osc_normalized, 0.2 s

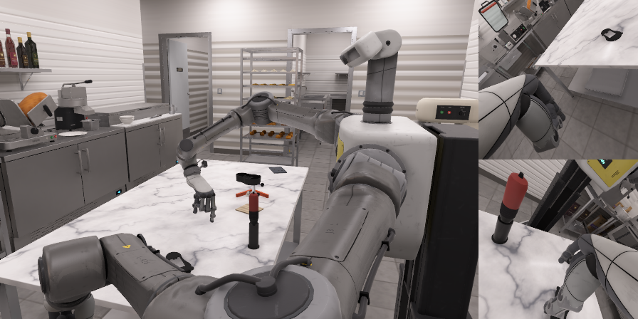R 595 -235 924, 6 5 -100, -86 51 -3, 54, tips 11 3 134, 16 98 136, 7 47 80, -11 44 71. L 563 421 955, 0 0 -100, -82 57 0, 0, tips 22 -47 87, 19 -51 134, 7 -47 80, -11 -43 71. Base. Camera 133 826 1424, 28 -93 -24, -96 -29 0

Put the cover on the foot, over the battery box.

[0.175, 0.169, -0.037, -0.073, -0.003, -0.139, 0.17, 0.006, 0.044, -0.037, 0.002, -0.031, -0.001, 0.000, 0.000, 0.000, 0.000, 0.000, 0.000, 0.001, 0.002, -0.002, 0.000, 0.000, 0.000, 1.00, 0.000, 0.000, 0.000, 0.000, 0.000, 0.000, 0.000, 0.000, 0.000, 0.000, 0.000, 0.000, 0.000, 0.000, 0.000]
